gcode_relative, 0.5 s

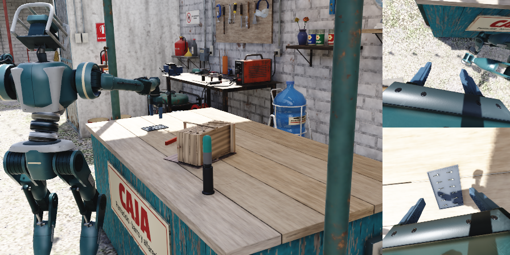R 585 -423 83, 0 0 -100, -77 -64 0, 108. L 391 324 273, 11 -32 -94, -94 -34 0, 69. Base. Camera -1814 -914 599, 96 11 -24, 10 -99 -3

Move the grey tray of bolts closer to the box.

T1 G91 G1 X-7.2 Y10.7 Z-48.8
